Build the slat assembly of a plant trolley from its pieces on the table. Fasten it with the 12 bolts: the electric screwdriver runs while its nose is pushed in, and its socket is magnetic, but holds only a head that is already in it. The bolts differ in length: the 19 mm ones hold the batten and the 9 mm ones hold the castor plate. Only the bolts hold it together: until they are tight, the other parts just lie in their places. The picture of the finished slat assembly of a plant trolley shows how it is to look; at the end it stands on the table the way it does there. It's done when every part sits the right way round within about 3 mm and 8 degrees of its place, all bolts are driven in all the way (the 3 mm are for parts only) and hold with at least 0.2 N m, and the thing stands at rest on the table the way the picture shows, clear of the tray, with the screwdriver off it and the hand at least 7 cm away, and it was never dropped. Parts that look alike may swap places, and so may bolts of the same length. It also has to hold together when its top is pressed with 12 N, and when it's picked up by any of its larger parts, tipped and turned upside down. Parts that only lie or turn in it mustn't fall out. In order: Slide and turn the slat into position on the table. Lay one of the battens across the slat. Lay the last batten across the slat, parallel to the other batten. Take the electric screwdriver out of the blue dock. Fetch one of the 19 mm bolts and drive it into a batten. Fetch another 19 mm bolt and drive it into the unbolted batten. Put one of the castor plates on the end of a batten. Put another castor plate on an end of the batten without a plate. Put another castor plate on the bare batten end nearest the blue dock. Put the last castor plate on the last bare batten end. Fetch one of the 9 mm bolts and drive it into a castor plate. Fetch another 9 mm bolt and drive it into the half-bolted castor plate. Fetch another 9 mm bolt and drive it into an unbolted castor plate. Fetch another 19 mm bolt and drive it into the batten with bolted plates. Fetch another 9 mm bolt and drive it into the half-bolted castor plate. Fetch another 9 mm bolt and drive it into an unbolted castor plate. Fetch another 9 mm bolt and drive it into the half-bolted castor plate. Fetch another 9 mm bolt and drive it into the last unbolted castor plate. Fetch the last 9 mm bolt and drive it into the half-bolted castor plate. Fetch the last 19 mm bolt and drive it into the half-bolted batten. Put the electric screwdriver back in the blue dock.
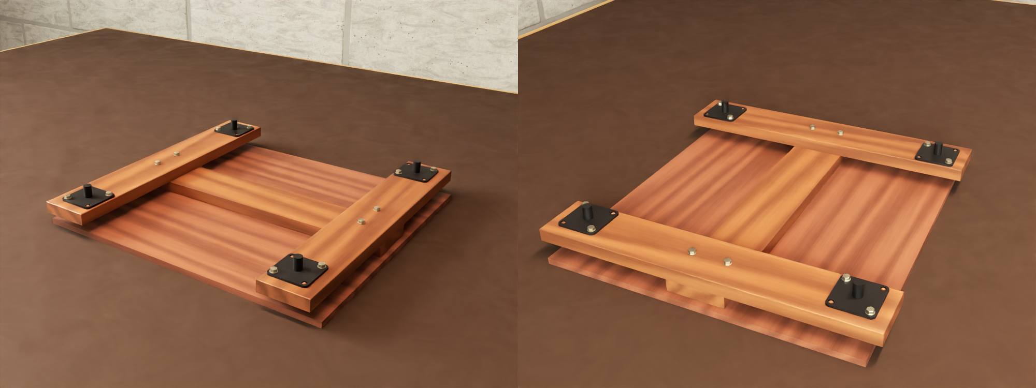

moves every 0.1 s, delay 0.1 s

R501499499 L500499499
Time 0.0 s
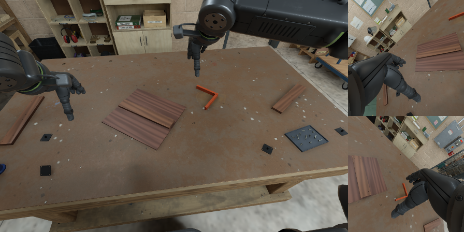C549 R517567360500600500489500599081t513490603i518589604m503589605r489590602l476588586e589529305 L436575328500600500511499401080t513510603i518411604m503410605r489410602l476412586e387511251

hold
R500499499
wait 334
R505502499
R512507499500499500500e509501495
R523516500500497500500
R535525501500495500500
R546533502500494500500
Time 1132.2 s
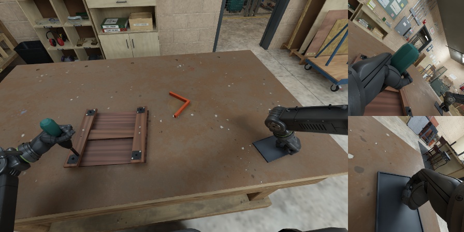C549 R616651333500600500595500469000t515533589i516546590m506536557r492533552l482533546e612556289 L420605326599501511511506401000t512463596i518477595m506467565r492468564l481469562e406619229

Rt500503499m500500497r500500498l500501498 Li504517484
Rt500502500i500498500r500501498
Rt500501500i500499500m500501499
Rt500503499i500497499l500501499
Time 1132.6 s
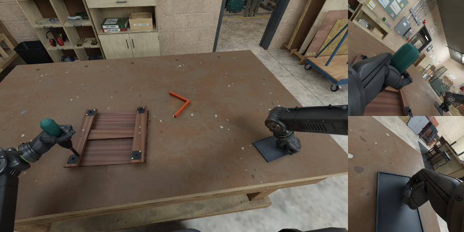C549 R616651333500600500595500469000t515534589i516545591m506536554r492534549l482534544e612556289 L421605326599501511511506401000t512463596i518477595m506467565r492468564l481469562e406619229

R499500500t500504498m500501499r500501499
Ri501496498 Li503517485
Rr500501499l500501499
hold
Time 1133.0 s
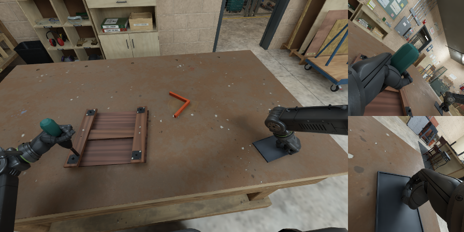C549 R616651333500600500595500469000t515534589i516545591m506538553r492535548l482535544e612556289 L421605326599501511511506401000t512463596i518477595m506467565r492468564l481469562e406619230

Rr500501499 Li504519482
hold
hold
hold
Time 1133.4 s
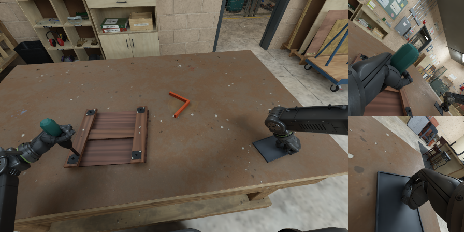C549 R616651333500600500595500469000t515534589i516545591m506538553r492536547l482535543e612556289 L421605327599501511511506401000t512463596i518477595m506467565r492468564l481469562e406619230

Li504518483
Re509518487
hold
R500498499t500503499i500497499
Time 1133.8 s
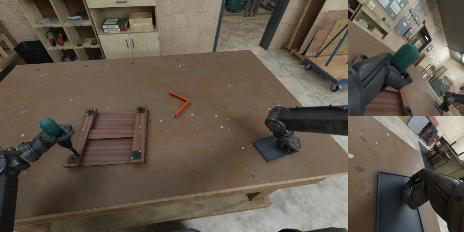C549 R616650333500600500595500469000t515534589i516545591m506538553r492536547l482535543e613555289 L421604326599501511511506401000t512463596i518477595m506467565r492468564l481469562e406618230

R500495499
R499493499t500502499i500498499m500500501r499500501l500499501e501495499 L499503499
R499490499t501502499
R499488499m500500502e499488501
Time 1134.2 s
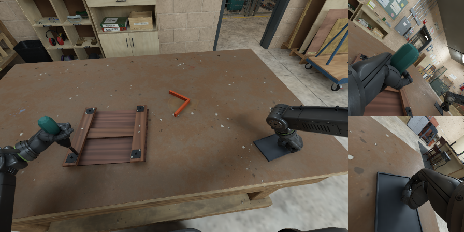C549 R616648333500600500595500469000t515534590i516545591m506538553r492536548l482535543e615557285 L421602326599501511511506401000t512463596i518477595m506467565r492468564l481469562e405619229

R499486499r500500501l501500501 L499504499e503503500
R499485500e499485502 Li503517484
R498487500 L499505499e501508500
R499489501e498489502 L499505499
